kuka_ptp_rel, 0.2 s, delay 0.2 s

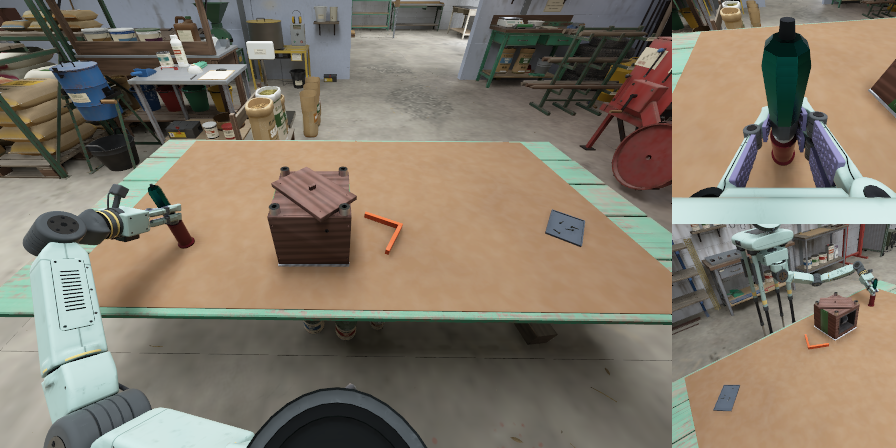R joints -83 63 50 71 89 69 45, 776 469 126, 85 -23 -48, -26 -97 1, 28. Torso joints 607. Base. Head 0 43. Camera 239 0 582, 73 0 -68, 0 -100 0

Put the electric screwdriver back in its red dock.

GRIP(42.7)
